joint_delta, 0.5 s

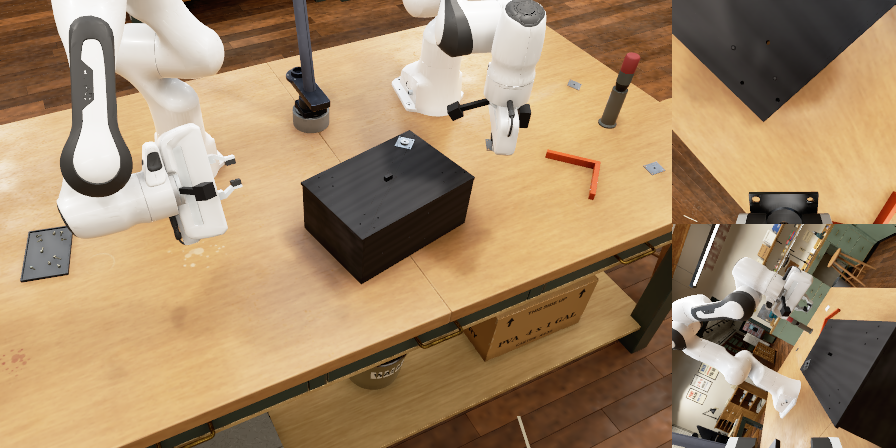R joints -29 6 0 141 65 106 -90, 449 -343 290, 0 100 0, 50 0 -87, 30. L joints -1 -4 21 140 2 43 -102, 506 203 225, 0 1 -100, -86 51 0, 19. Camera 1279 -528 998, -64 30 -71, 43 91 0

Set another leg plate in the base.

L540557548423469524818494
